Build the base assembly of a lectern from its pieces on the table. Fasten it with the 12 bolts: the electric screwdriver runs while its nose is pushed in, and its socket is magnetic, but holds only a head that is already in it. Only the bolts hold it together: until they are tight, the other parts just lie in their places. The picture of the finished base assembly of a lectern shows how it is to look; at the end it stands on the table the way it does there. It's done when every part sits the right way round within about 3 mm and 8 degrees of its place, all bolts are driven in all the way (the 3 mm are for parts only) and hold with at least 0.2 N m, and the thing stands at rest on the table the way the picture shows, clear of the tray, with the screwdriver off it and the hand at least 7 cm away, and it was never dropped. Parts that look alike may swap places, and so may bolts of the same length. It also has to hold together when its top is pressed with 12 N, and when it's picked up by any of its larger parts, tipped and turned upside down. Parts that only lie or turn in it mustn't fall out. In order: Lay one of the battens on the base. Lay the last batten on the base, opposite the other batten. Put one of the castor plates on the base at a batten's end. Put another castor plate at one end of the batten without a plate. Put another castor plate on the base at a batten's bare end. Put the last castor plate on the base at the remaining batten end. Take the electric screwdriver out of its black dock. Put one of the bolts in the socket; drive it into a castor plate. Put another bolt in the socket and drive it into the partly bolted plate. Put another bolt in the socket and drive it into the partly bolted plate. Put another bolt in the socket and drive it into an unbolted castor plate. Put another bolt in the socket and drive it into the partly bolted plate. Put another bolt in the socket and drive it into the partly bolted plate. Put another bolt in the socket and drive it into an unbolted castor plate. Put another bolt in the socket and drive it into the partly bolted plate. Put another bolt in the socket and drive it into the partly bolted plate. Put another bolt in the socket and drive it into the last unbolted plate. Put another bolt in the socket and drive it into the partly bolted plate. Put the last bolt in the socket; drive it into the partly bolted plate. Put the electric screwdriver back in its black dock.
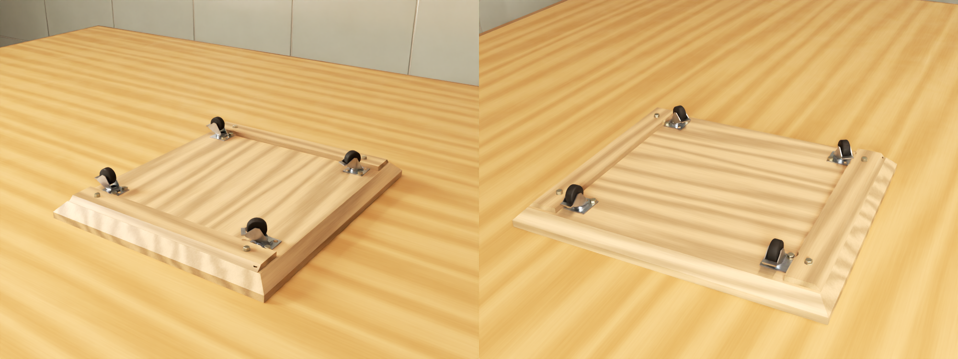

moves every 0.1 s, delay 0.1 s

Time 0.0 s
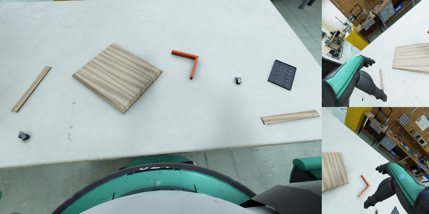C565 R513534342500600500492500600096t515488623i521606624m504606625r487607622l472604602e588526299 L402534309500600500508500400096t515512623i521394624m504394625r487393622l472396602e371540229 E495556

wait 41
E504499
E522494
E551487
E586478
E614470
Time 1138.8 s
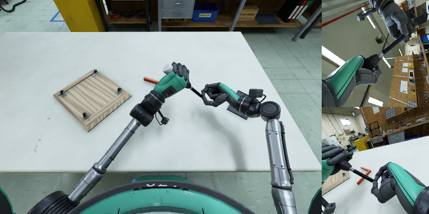C557 R538609331417555508505492600000t518540606i520553608m506545564r490542557l479541552e569601221 L516582346523492597422558523000t535436602i520462567m506463567r491467562l478468560e436603237 E500552

Rm500500502
Ri500498499m500500502r500500502
Rl500500501
Rm500499502r500499501 L499499499
Rl500500501 L498498499
L498497499
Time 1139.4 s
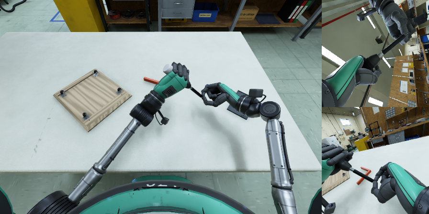C557 R538609331417555508505492600000t518540606i519553608m506544567r490542560l478541554e569601221 L516582346523492597422558523000t535436602i520462567m506463567r491467562l478468560e435603237 E500552

L497496500l500490489
L497494499503503500500
Rt500501499r500500501 L498492499507507500500
L499491499508510500500
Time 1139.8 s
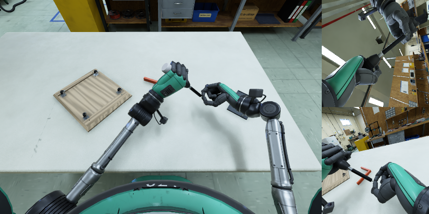C557 R538609331417555508505492600000t518540606i519552608m506543567r490541560l478541554e569601221 L515580345525488596422557527000t535436602i520462567m506463567r491467562l478468560e433602239 E500552

Rt500502499 L499491499509510500500
Rm500500501 L499494499506507501500
hold
L500500500499499500500
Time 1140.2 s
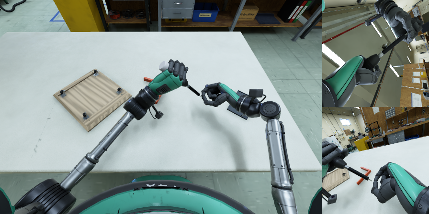C557 R538609331417555508505492600000t518540605i519552607m506543568r490541561l478541554e569601220 L515577345536479591426553542000t535436602i520462567m506463567r491467562l478468560e428601244 E500552

Lr499491494
Ll499490489
hold
Li501492490
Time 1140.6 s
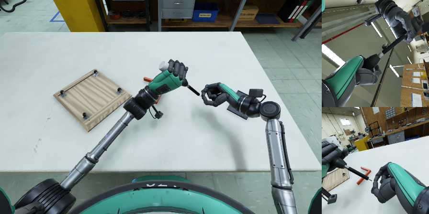C557 R538609331417555508505492600000t518540606i519552607m506543568r490541561l478541554e569601221 L515577345535479591426553541000t535436602i520462567m506463567r491467563l478468560e429601244 E500552

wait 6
Lm499491495r499491493l500490488
Li500492490
hold
hold
hold
hold
Lm500492494
hold
Ll499490488
hold
